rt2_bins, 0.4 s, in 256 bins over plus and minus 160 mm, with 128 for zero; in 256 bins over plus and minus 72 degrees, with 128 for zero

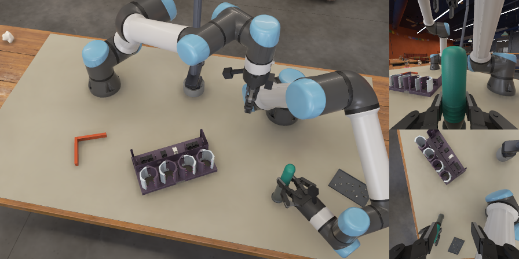R 370 255 1161, -1 0 -100, -100 9 1, 61. L 488 427 906, -71 -71 0, -71 71 0, 35. Camera 1122 219 2011, -58 -11 -81, -19 98 0

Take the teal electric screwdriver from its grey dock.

0 128 128 128 128 128 128 74 128 128 151 128 128 128 179
